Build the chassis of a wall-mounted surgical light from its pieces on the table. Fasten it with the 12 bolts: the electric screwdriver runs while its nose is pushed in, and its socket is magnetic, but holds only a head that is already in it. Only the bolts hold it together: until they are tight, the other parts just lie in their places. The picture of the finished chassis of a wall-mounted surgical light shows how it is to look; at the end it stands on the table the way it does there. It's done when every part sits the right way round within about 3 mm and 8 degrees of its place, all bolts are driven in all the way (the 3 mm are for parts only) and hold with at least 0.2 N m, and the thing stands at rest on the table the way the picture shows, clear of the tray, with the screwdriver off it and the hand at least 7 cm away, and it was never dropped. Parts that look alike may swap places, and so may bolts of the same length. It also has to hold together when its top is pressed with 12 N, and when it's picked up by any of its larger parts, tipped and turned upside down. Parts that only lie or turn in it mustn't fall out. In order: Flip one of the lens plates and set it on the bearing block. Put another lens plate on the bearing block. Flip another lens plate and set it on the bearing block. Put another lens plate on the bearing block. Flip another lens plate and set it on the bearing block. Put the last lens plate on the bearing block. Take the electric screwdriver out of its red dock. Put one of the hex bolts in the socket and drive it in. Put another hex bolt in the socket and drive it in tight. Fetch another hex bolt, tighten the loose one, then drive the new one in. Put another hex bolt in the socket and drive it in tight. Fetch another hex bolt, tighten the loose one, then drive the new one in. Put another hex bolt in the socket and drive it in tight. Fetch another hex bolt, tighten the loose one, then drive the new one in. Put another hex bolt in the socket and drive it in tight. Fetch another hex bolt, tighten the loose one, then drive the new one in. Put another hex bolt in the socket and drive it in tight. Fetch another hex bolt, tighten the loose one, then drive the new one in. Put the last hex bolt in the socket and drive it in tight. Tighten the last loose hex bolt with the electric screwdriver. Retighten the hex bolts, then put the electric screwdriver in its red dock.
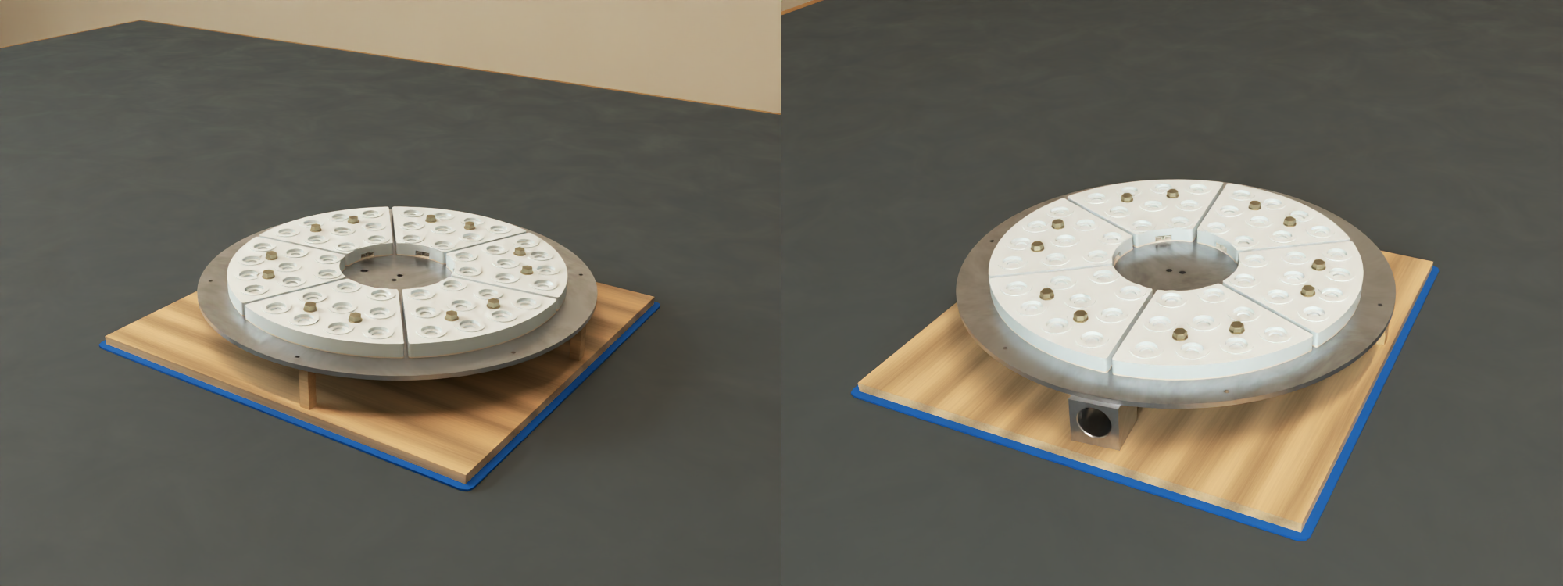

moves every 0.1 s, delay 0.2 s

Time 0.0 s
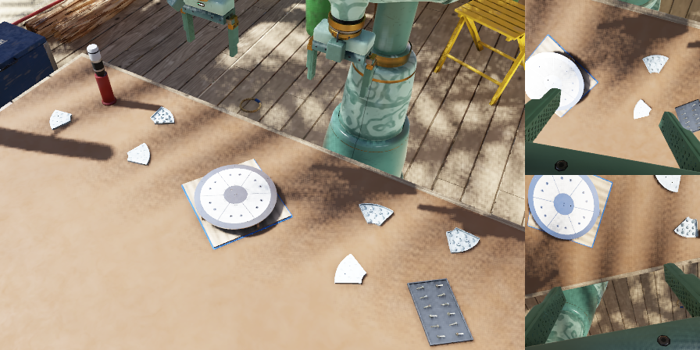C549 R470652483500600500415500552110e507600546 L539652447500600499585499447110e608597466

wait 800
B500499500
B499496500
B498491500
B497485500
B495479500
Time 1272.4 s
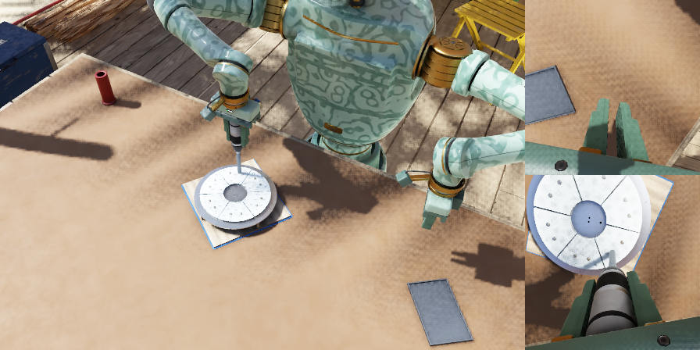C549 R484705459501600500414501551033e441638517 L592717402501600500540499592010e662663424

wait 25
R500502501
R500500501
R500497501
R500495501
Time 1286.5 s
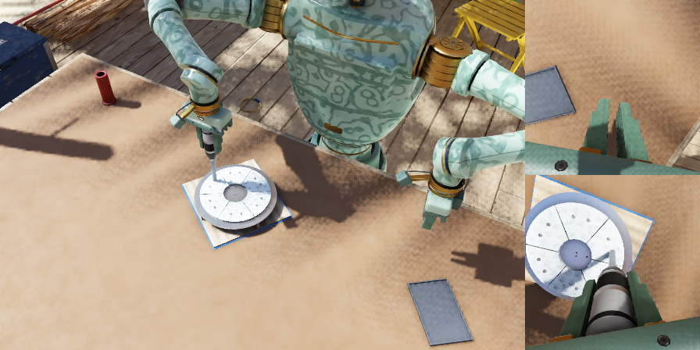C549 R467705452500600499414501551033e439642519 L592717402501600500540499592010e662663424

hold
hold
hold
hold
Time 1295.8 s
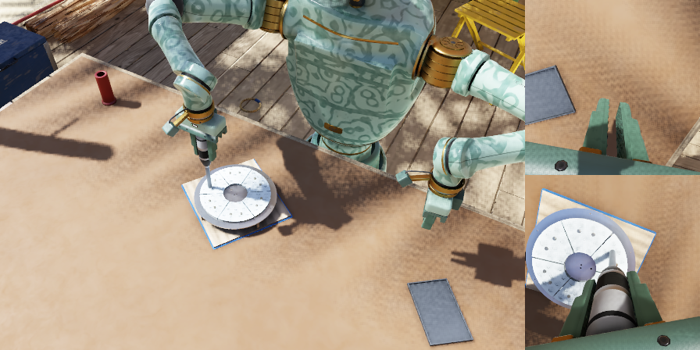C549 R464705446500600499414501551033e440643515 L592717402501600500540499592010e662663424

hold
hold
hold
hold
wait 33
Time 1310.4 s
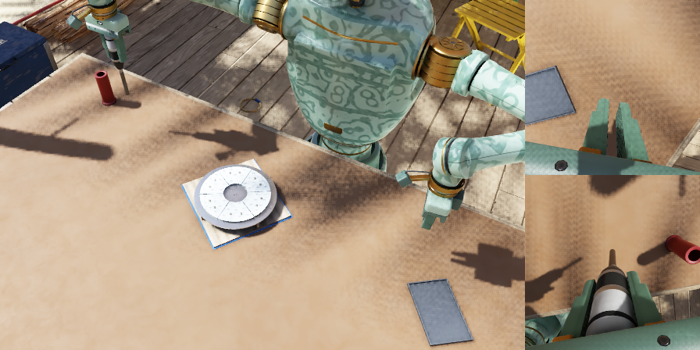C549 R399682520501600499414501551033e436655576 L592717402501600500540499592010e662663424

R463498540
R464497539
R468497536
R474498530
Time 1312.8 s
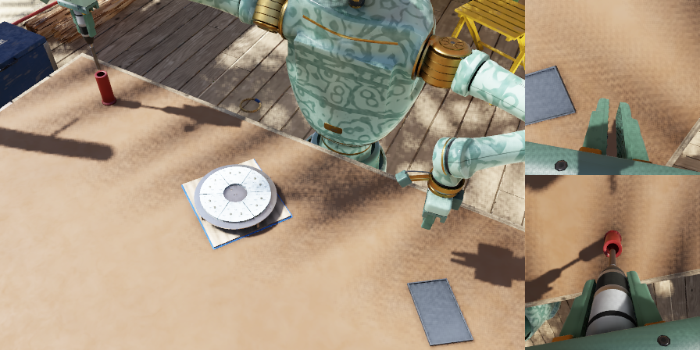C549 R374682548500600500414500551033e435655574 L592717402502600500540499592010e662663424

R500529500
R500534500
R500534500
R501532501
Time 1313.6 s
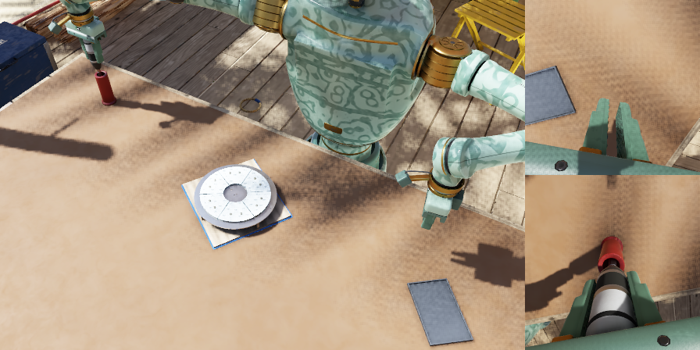C549 R373705549500600500414500551033e437662580 L592717402502600500540499592010e662663424

R501510500
R500507500
R500504500
R500503500
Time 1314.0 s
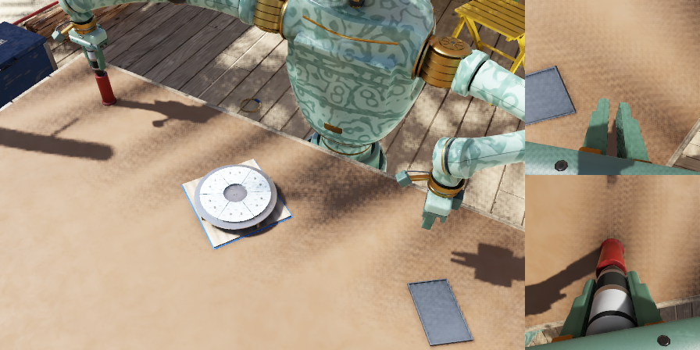C549 R374711549500600500414500551033e438663581 L592717402502600500540499592010e662663424

hold
hold
hold
hold
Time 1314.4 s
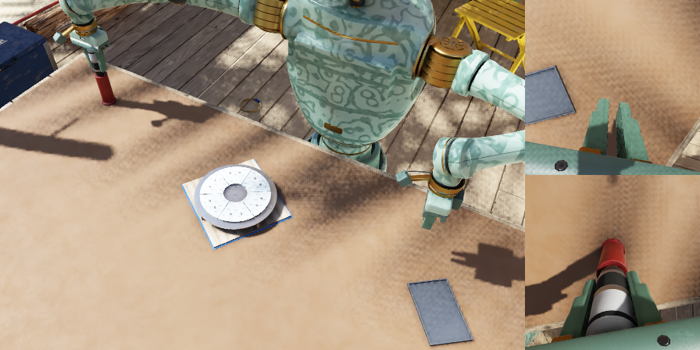C549 R374712548501600500414501551033e438664582 L592717402501600500540499592010e662663424

hold
hold
R499501500500500501523
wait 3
R500498501
R500495501
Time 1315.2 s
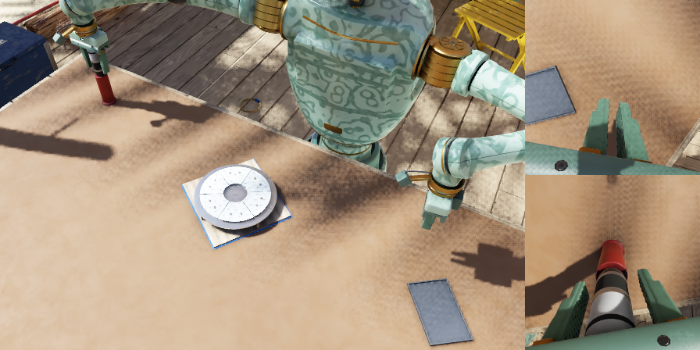C549 R373712548500600500414500551056e438664582 L592717402502600500540499592010e662663424

R500490500
R500480500
R500471500
R500464500
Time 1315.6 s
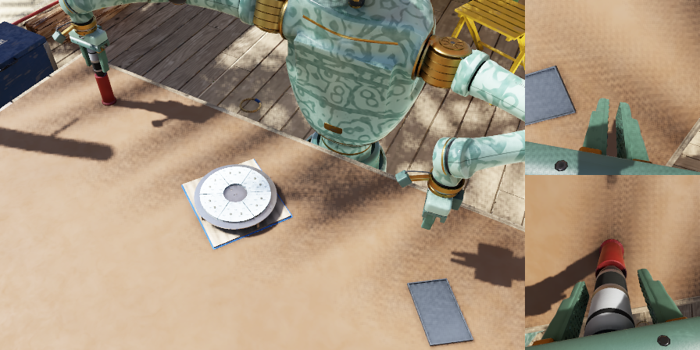C549 R373710548500600500414500551056e438663582 L592717402502600500540499592010e662663424

R500461501
R500462501
R500466500
R500474500
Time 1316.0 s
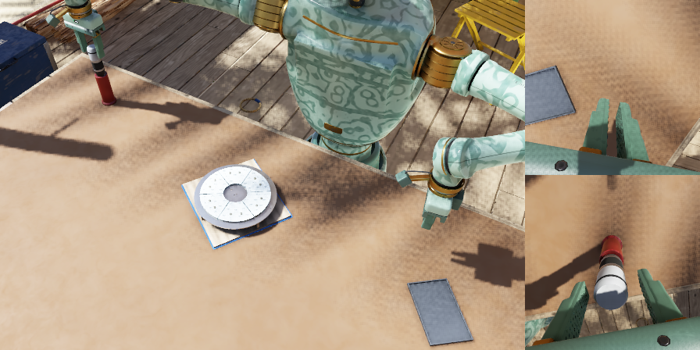C549 R373696549500600500414500551056e437661579 L592717402502600500540499592010e662663424

R501483500
R501491500
hold
hold
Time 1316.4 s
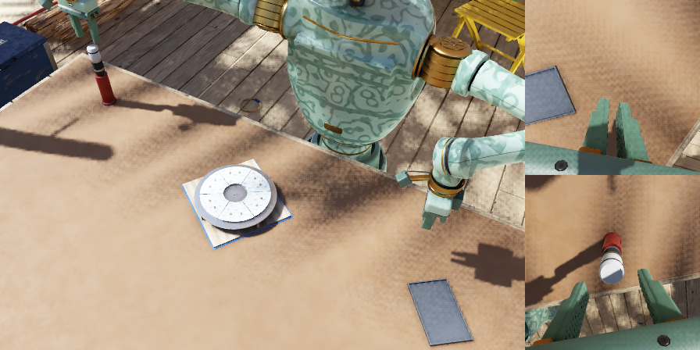C549 R373685548500600500414500551056e436657575 L592717402502600500540499592010e662663424

hold
hold
hold
hold
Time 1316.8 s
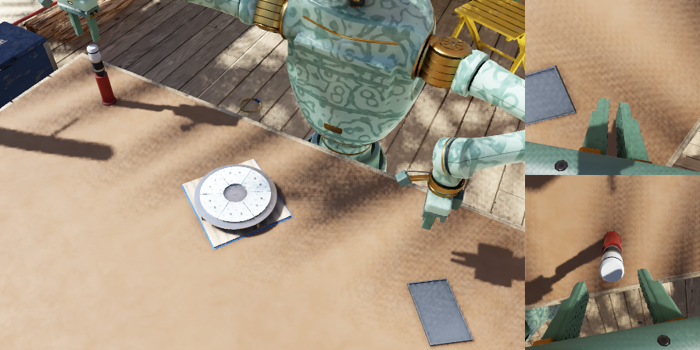C549 R373684548500600500414500551056e435657575 L592717402502600500540499592010e662663424

hold
hold
hold
hold
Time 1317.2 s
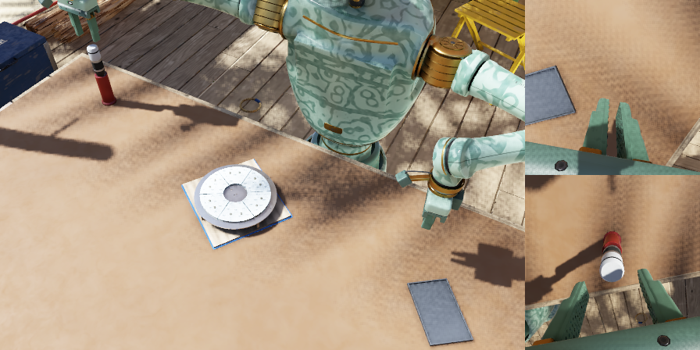C549 R373684548500600500414500551056e435657575 L592717402502600500540499592010e662663424

done
